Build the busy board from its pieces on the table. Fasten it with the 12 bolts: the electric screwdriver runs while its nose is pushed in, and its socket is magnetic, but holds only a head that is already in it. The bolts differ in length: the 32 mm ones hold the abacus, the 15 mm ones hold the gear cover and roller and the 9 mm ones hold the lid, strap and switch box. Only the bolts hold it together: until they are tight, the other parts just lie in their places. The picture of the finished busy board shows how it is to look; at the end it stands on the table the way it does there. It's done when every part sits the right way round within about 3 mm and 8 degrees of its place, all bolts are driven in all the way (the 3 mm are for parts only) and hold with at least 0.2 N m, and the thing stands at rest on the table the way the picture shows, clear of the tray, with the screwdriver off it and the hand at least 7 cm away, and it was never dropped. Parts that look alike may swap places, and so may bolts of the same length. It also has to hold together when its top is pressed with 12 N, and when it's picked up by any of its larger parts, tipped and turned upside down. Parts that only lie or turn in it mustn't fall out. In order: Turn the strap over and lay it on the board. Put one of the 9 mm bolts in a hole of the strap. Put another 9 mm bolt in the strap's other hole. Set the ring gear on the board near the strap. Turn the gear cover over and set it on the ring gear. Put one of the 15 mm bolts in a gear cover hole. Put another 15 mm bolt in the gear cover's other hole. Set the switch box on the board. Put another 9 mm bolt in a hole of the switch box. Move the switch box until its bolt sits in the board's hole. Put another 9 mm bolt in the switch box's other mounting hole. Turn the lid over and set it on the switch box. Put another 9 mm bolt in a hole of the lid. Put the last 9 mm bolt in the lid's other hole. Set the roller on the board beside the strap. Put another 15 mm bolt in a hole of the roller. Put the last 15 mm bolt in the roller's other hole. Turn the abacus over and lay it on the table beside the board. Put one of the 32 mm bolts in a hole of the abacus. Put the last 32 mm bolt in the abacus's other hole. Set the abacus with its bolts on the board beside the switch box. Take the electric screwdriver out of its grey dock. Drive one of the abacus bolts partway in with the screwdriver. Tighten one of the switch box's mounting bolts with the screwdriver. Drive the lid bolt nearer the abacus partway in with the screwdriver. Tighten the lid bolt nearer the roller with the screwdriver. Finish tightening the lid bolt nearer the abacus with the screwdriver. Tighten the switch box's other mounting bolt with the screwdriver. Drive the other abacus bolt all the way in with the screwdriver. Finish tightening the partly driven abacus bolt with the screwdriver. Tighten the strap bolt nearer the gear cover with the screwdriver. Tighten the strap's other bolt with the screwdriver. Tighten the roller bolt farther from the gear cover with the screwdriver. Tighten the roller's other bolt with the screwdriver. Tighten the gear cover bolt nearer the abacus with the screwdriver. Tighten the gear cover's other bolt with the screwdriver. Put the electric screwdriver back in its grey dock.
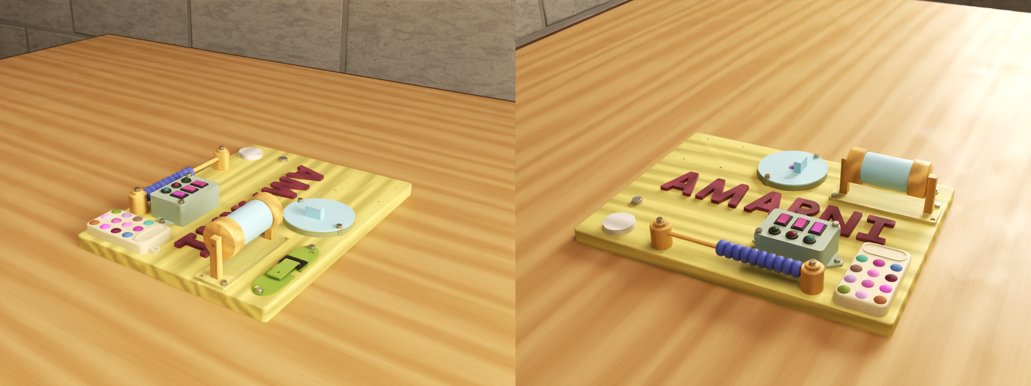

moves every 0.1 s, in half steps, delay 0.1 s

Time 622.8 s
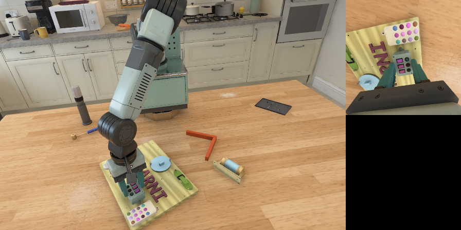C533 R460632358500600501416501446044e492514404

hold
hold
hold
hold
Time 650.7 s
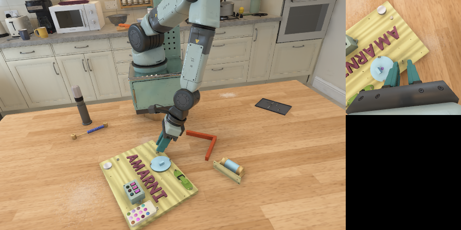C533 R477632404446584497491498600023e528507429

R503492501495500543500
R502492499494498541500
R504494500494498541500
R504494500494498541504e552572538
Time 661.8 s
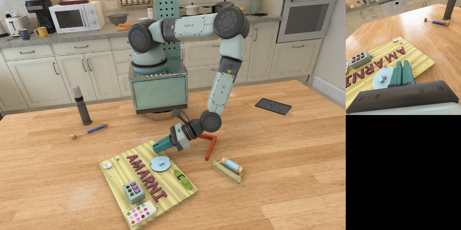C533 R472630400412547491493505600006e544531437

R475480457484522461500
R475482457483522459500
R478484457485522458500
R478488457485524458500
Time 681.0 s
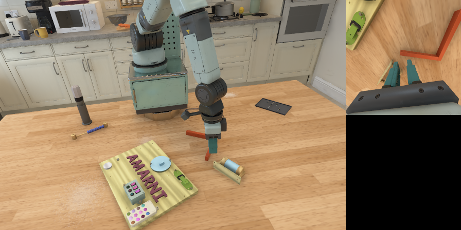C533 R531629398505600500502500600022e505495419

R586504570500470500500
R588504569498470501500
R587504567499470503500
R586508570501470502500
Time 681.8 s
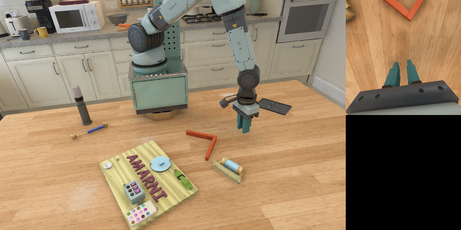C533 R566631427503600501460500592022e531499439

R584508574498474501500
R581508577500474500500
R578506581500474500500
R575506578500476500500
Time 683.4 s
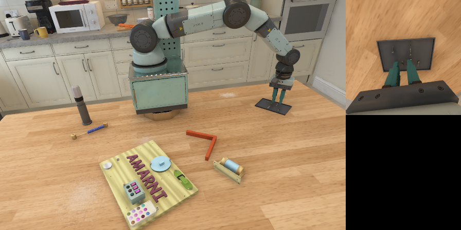C533 R622635484500600500418500557022e557528475

R503502501
hold
hold
hold
hold
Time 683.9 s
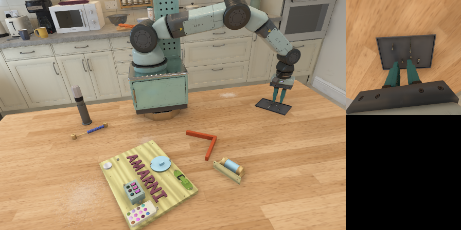C533 R623635484500600500418500557022e557528475

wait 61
R500504500500502500493
R500510500500508500500
R500516500500512500489
R502520499500510500500
R502520499
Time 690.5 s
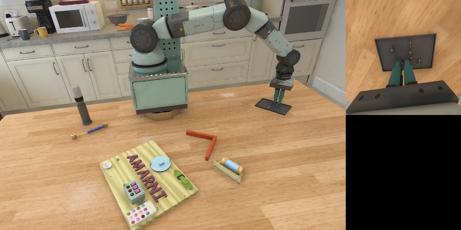C533 R623638484500600500421500562011e558531476

R502516499
R503510501
hold
hold
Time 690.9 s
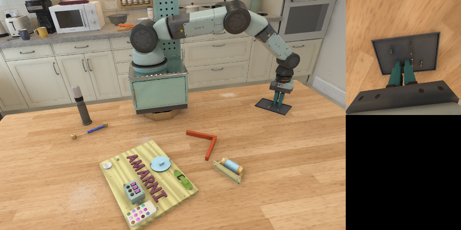C533 R623641484500600500422500563011e558533476

R498500501500500500489
hold
hold
hold
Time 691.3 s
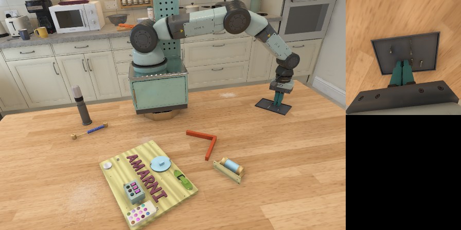C533 R623641484500600500422500563006e558533476

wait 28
R500498500
R497486495500502500500
R491472487500506500500
R471470470500514500500
R448478453500524500500
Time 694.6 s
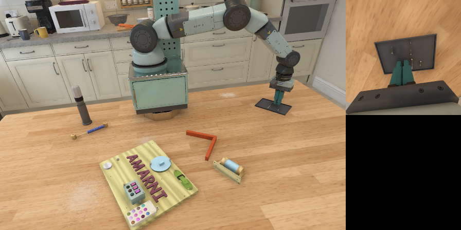C533 R620636481500600500425500566006e557527474

R432484439500534500500
R421488431500538500500
R416492429500542500500
R415498427501546502500
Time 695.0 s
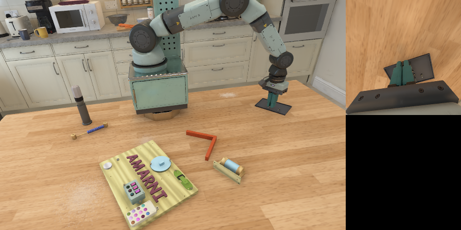C533 R605634468501600500445501583006e551513467

R414500426501550502500
R415502427501550502500
R419500432500552500500
R416498429500556500500
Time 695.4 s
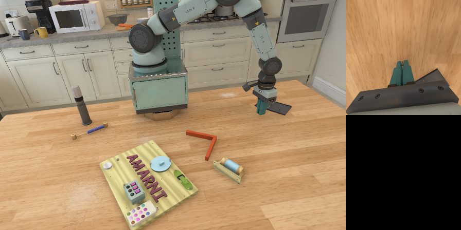C533 R587634453501600500479500598006e546505459

R416496431500558500500
R415496427499562503500
R413496428499566503500
R413498428500570500500
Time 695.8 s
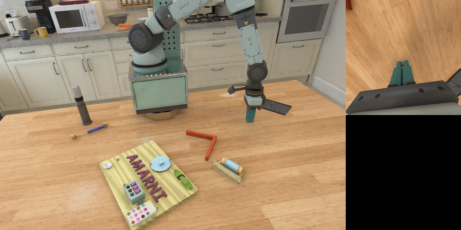C533 R570633439500600500522500598006e539500452

R415496425500574500500
R420494425501574502500
R421496426501576502500
R418500425500578500500
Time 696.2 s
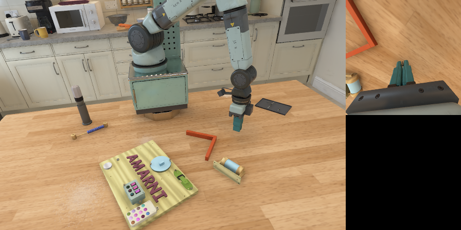C533 R553632423500600500569500572006e531497441

R417498428500578500500
R416494429500580500500
R414494434498580501500
R410494441498582501500
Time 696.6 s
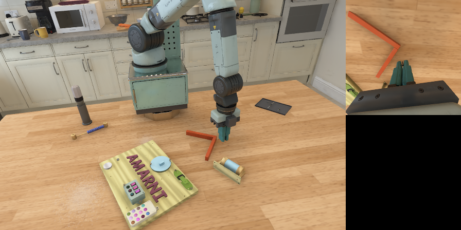C533 R535632408500600500597500523006e522496431

R405496448500582500500
R398498452500582500500
R394502470500580500500
R392504491500580500500
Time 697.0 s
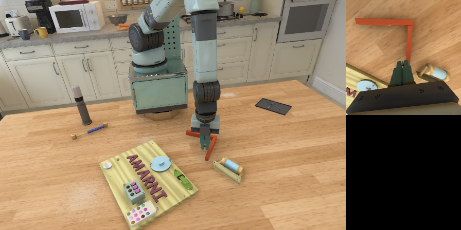C533 R515631399500600500594500465006e510494423

R390504506500578500500
R390502514500578500500
R394498522501580502500
R397498527501582502500
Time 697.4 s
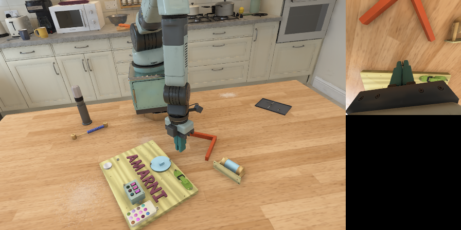C533 R492632402500600500560500420006e492492416

R403510535500578500500
R412522539500574500500
R434524534500558500500
R457520522500540500500
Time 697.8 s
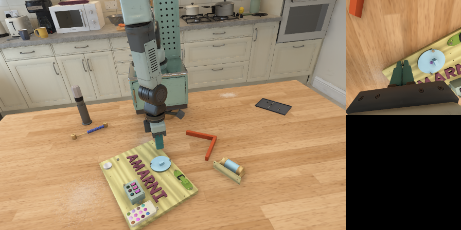C533 R475635409500600500512500401006e466495410

R480518513500520500500
R494518505500508500514
R499512503500500500508
hold
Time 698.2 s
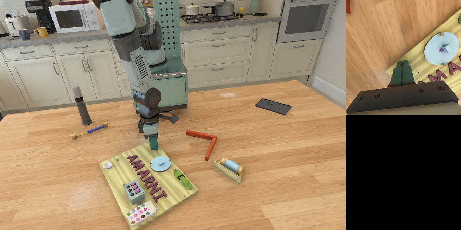C533 R472638411500600500503500400020e460498408

hold
R500502500500500500500
hold
hold
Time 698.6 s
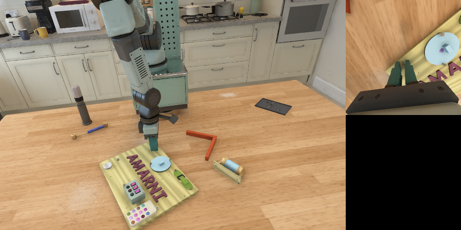C533 R472638411500600500503500400014e459498408

R499494498501500497500
R499484498503500492500
R497482499502500483500
R498486501504500473500
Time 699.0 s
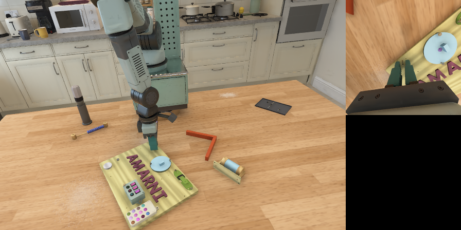C533 R472636411506600501504501400014e455496410

R498488501505500466500
R500488500504498460503
R501490502505498457500
R499492503505500457503
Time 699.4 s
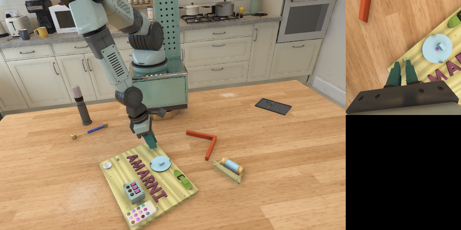C533 R471633411532595504505503400017e432499416

R500494500505500457500
R500494500503500458500
R498494501502500456500e421550530
R500496500500500457504
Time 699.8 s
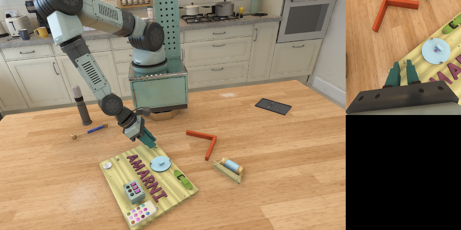C533 R471632411559581507506504400020e414508422

R497498499500502457500
R497498499500502457500
R495496498501500459500
R496496500501500459500
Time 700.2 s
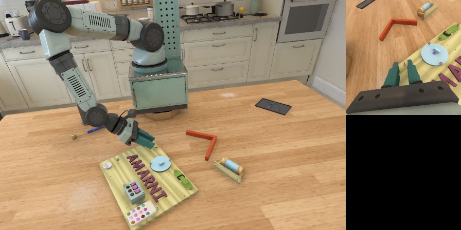C533 R471631411580559507507502400024e402521428

R496498500499502464500
R496498500498502470500
R496496500498500479500
R497498499500500487500
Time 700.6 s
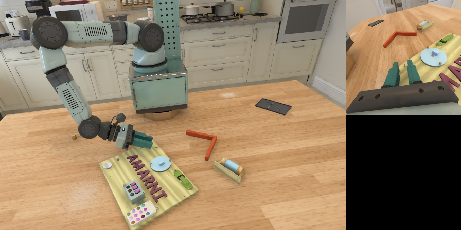C533 R470631411591541506506500400024e396531432

R500500500501500493500
R500500500
hold
hold
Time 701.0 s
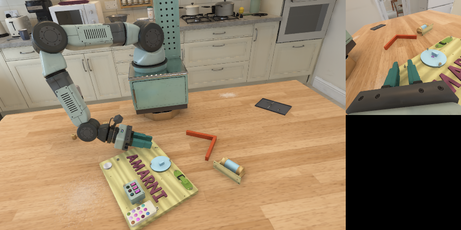C533 R470631411592538506506500400024e395533432

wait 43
R500500500500500500495
R504504500
R510508502500502500494
R514512502
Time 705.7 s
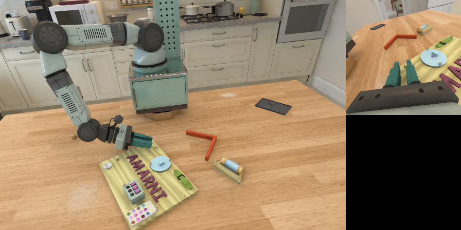C533 R470631411592538505506500400016e395534432

R513514500
R512512498
R513510500
R512508501
